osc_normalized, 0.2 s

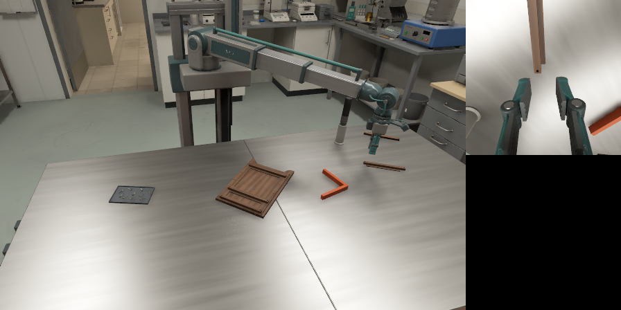R 691 595 91, -1 0 -100, 86 -52 0, 30. Base. Camera 1616 -243 773, -81 20 -55, 24 97 0

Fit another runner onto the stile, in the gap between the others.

[0.004, 0.029, -0.066, 0.006, -0.003, 0.006, 0.38, 0.000, 0.000, 0.000]
